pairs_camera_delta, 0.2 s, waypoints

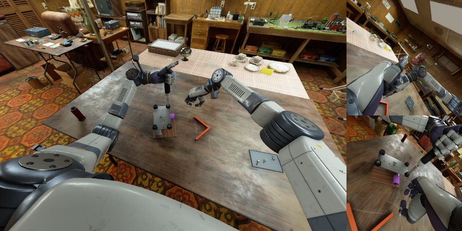R 118 -56 703, 0 65 76, -95 -23 20, 7, tips 17 32 106, 18 63 108, 7 44 74, -10 40 66, -21 39 59. L 20 -173 580, 80 49 -36, -61 63 -48, 0, tips 65 -95 79, 22 -35 62, 5 -31 63, -11 -29 62, -28 -40 73. Base. Head 22 49. Camera 652, 0 -65 -76

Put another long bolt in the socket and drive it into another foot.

R: position x=+0 y=+0 z=+1 grip=+1 thumb thumb_x=+0 thumb_y=+0 thumb_z=+0 index index_x=+0 index_y=+0 index_z=+0 middle middle_x=+0 middle_y=+0 middle_z=+0 ring ring_x=+0 ring_y=-1 ring_z=+0 little little_x=+1 little_y=+0 little_z=+0 | L: position x=+0 y=+3 z=+4 rotation rx=-0.5 ry=+0.2 rz=-0.1 thumb thumb_x=-1 thumb_y=-1 thumb_z=+0 index index_x=+0 index_y=-3 index_z=-3 middle middle_x=+0 middle_y=-5 middle_z=-6 ring ring_x=+0 ring_y=-4 ring_z=-5 little little_x=+0 little_y=+0 little_z=-2 | head pan=-0.1 tilt=+0.0
